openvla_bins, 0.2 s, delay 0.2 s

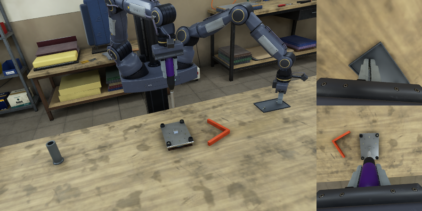R 47 -127 937, 12 86 50, -97 22 -14, 32. L 638 -23 1232, 12 85 50, -52 49 -70, 3. Base. Camera 688, -12 -86 -50

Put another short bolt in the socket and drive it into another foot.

128 128 128 128 128 128 0 128 127 127 128 128 128 0 128 128 128
